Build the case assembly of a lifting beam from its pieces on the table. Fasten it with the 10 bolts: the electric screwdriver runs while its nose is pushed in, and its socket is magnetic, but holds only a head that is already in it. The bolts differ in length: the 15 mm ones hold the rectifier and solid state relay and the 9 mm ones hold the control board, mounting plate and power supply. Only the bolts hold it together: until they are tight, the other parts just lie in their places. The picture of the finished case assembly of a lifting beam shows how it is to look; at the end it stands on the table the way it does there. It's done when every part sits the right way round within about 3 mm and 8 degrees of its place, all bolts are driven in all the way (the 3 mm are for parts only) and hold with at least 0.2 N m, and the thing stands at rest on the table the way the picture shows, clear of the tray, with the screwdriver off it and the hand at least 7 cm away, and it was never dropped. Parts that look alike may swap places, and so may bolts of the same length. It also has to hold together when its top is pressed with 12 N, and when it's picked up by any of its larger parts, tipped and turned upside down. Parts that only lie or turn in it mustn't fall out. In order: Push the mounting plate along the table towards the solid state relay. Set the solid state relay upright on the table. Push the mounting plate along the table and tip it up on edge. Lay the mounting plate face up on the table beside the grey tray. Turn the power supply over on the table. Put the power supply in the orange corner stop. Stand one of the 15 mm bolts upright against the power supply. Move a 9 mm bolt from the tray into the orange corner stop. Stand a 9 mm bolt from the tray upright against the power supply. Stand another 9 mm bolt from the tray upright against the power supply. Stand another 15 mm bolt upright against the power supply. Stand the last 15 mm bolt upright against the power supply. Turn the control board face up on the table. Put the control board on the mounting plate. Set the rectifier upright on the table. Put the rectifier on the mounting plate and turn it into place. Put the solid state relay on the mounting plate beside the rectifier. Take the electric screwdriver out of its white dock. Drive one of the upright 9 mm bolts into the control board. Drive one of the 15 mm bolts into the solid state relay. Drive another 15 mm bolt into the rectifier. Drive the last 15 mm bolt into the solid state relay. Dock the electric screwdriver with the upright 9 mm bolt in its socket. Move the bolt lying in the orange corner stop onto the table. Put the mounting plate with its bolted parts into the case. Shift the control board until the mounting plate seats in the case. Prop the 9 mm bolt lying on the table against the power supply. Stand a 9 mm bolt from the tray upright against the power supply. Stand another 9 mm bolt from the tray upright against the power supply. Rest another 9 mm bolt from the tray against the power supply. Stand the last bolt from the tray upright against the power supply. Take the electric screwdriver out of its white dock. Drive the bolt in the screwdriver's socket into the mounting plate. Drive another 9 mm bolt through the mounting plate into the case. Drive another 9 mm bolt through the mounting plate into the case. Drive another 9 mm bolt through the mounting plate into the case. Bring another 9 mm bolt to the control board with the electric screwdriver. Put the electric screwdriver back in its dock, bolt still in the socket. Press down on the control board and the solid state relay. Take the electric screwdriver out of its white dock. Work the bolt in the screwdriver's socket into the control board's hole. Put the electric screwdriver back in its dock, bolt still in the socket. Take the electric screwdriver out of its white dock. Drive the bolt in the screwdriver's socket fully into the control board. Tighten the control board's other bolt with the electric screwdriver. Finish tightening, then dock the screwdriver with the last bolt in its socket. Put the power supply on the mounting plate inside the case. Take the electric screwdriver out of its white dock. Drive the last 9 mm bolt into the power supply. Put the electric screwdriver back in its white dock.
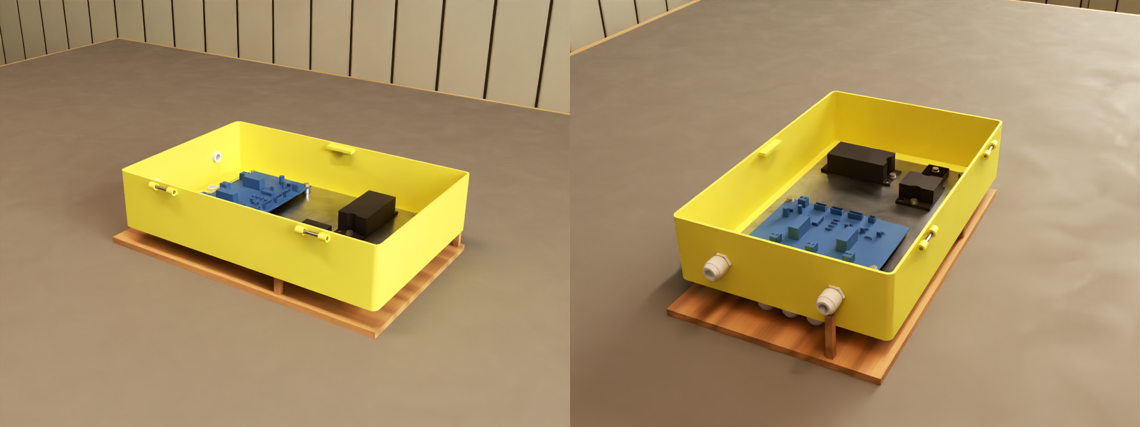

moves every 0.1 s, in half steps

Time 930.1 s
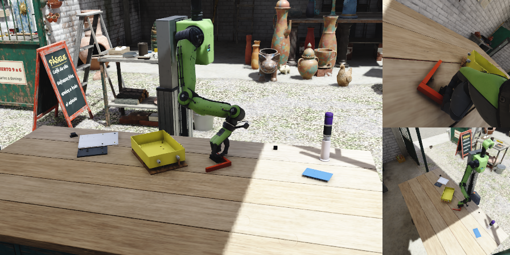C521 R529700671501600501413502451000t518541606i519554607m507545566r490542559e493645729

hold
Rt500498500i500501500m500499503r500499502
Rm500499505r500499505
Rt499498500i499501500m499500506r500499505
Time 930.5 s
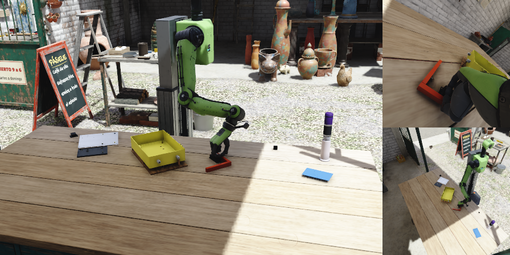C521 R529700671501600501413502451000t518539606i519555607m507543570r490541562e493645729

Rt499497500i499503500m499500505r500499504
Rm500500502r500499503
Rm500500502r500500502
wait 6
R500496500
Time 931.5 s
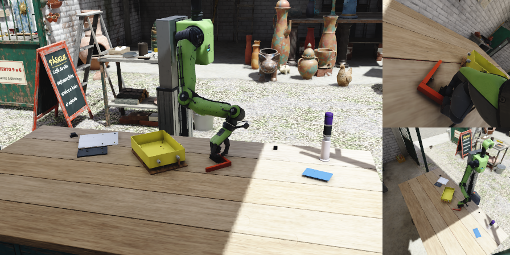C521 R529700671501600501413502451000t517536606i518558607m506544574r490540566e493645729

R500492500
R498488505498500501500
R495486513
R491488524499500503500
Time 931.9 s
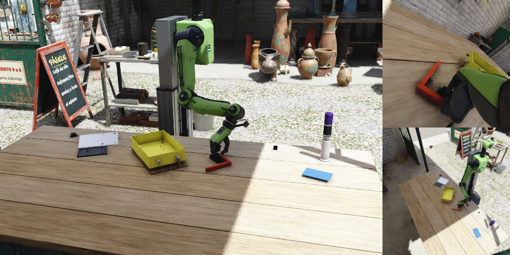C521 R529698672501600501413501451000t517536606i518558607m506544574r490540566e492645729

R489490532499500503500
R491494528
hold
R499500503500500500500
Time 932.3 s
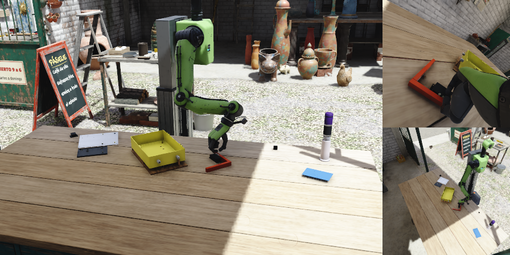C521 R527697676499600500413499451000t517536606i518558607m506544574r490540566e488647731

R500502500
hold
hold
hold
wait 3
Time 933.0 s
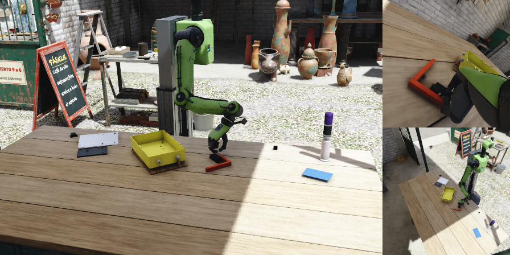C521 R527697676499600500413499451000t517536606i518558607m506544574r490540566e488647731

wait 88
R500498500
R500496500
R500492500
R500488500
R500486500498500501500
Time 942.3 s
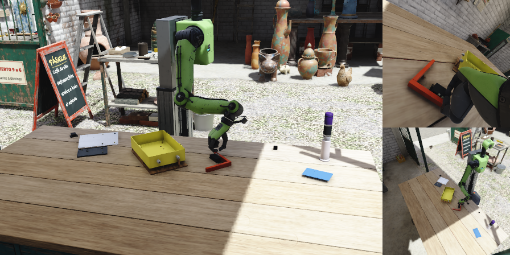C521 R527696676499600499413499451000t517536606i518558607m506544574r490540566e488646731

R501486502497500499500
R501488502496500500500
R500492500497500499500
hold
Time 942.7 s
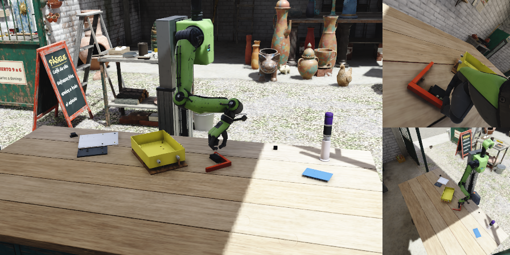C521 R527693676500600497413498451000t517536606i518558607m506544574r490540566e487646731

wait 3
Rt500500501i500500502
Rt500495507i498507509
Rt500480516i497523517
Rt501463517i497538514
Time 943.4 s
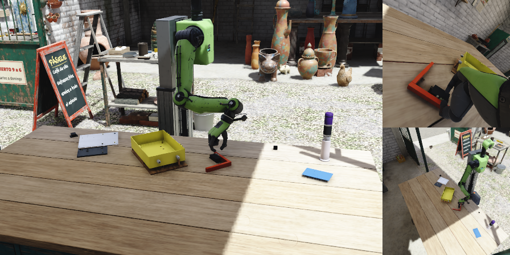C521 R527693676500600497413498451020t518524618i516574622m506544574r490540566e487646731

Rt500463510i499534506
Rt498472501i500524499
Rt497486498
hold
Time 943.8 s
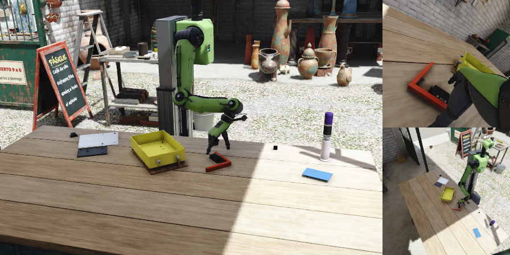C521 R527693676500600497413498451072t515488623i515606624m506544574r490540566e487646731

hold
Rt500499500
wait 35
R500498500
R498492501497496499500
R499482503492494497500
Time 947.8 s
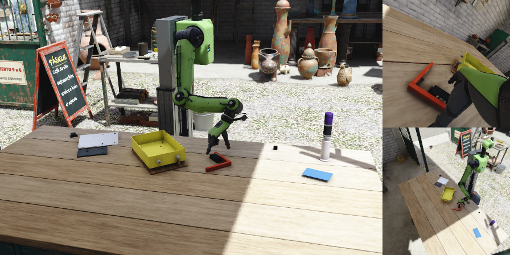C521 R527693676500600497413498450072t515488623i515606624m506544574r490540566e486646731

R499474503489492496500
R499466503487488495500
R499454503484484494500
R498440505479482492500t500509502i500493502
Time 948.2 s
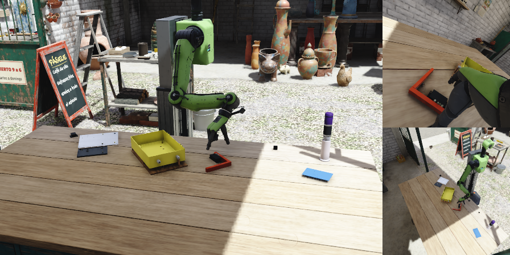C521 R527686676504599487418496444072t515488623i515606624m506544574r490540566e479645730

R498430505476482491500t500513502i500488502
R498428505476482491500t500514501i500487501
R497432504477484493500i500488500
R497442504480486494500i500489500
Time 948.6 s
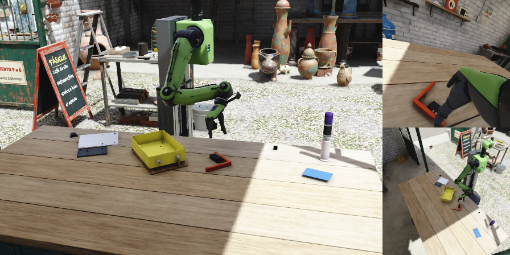C521 R527671677513595472425491435050t515502626i515591625m506544574r490540566e469639727

R499452503485490496500i500488500
R499466503490494498500t500502498i500488500
R501482502t500508499i500488500
Rt500511500i500488500
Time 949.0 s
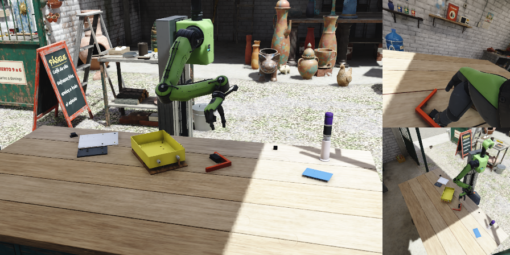C521 R527663677516592465428487432038t515507624i515576626m506544574r490540566e465634724

R500500500500500500500t500511500i500488500
Rt500511500i501487500
Rt500510500i501489500
R502500499t500510500i500494500 B500500504
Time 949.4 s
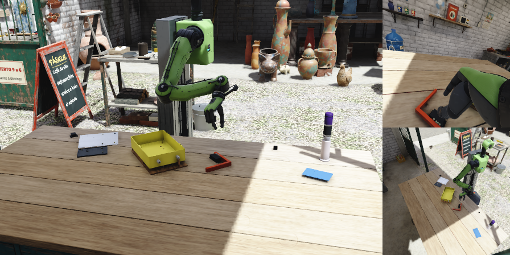C521 R527663677516592465428487432017t515521624i516561626m506544574r490540566e465634724

R512498501502496499500t500511500i500497500 B500500517
R530494503503490496500t500511500 B500500536
R548492508506484495500t500503499i501496499 B500500551
R553492513506484495500t501513496i503484494m500500498r500500498 B500500556
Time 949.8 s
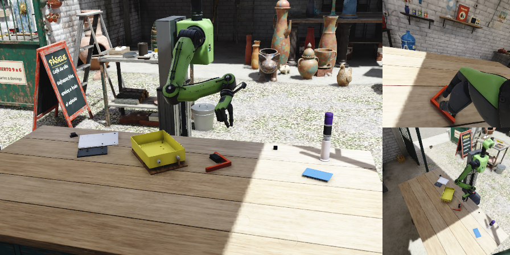C521 R545663682523592470439490421003t515532624i516557626m506544574r490540566e477636723

R536494510505490497500t503523490i505475487m500500497r500500497 B500500550
R505498502502498499500t503527488i505475486m500500497r500500497 B500500535
R474504492496508502500t503522490i504481489m500500497r500500497 B499500515
R453508485493514503500t503522490i504481489m500500497r500500497 B493500502
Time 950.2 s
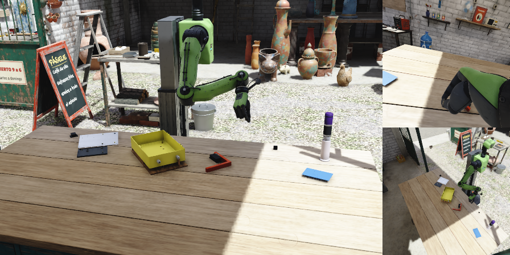C521 R563662689527593474449491414000t515539622i518547622m506544571r490540562e490637722

R450508484492516502500t504520491i504482490m500500497r500500497 B482500498
R464504490494510501500t503517493i503485492m500500497r500500497 B470500499
R479498497496506502500t503514495i503488494m500500497r500501497 B458500499
Rt500497502i498510503m500500503r500499506 B449500500
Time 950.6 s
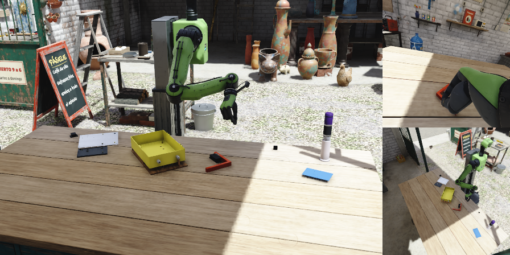C521 R544664688523592468443487419000t515539622i517548622m506544567r490541559e474634723

Rr500500507 B441500500
R498500501t500498502m500500504r500499506 B435500500
Rm500500502r500500502 B432500500
Rm500500502r500500501 B431500500
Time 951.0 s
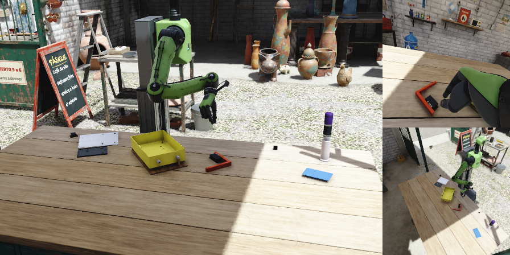C521 R519663695523592468442487419000t515536624i516557625m506544571r490540565e449634730

Rm500500502 B433500500
Rm500500502 B436500500
Rm500500502 B443500500
B451500500
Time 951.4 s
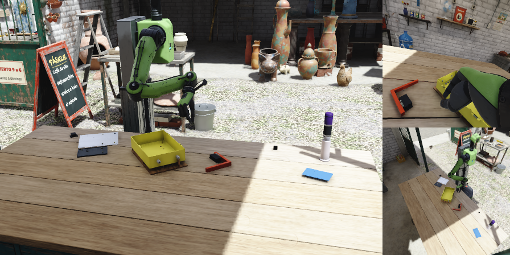C521 R493663702523592468442487419000t515536624i516557625m506544574r490540566e424634737

R503502501500500500500 B461500500
R504502500 B472500500
B485500500
B495500498
